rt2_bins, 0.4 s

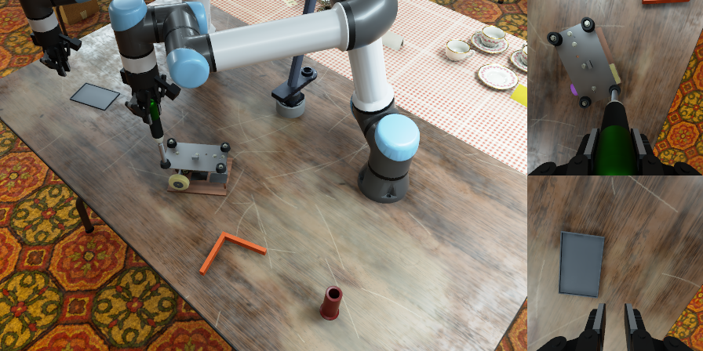R 502 -518 951, 0 0 -100, 88 47 0, 19. L 500 -43 1063, 1 -1 -100, 96 27 1, 31. Camera 925 739 1859, -46 -43 -78, -68 73 0

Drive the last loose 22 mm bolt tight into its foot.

0 128 128 128 128 128 128 199 128 128 126 128 128 128 252
